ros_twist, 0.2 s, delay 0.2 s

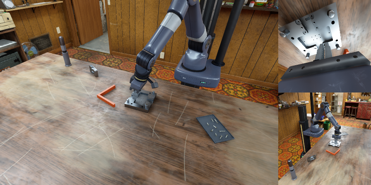R 516 -226 799, 1 -22 -98, 100 -1 1, 6. Base. Camera 1113 52 1318, -74 -32 -60, -41 91 2

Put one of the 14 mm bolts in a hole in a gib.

twist: {linear: {x: 0.002, y: 0.008, z: -0.002}, angular: {x: -0.41, y: -0.03, z: 0.00}}
gripper: {position: 0.000}
cmd_vel: {linear: {x: 0.000, y: 0.000}, angular: {z: 0.00}}
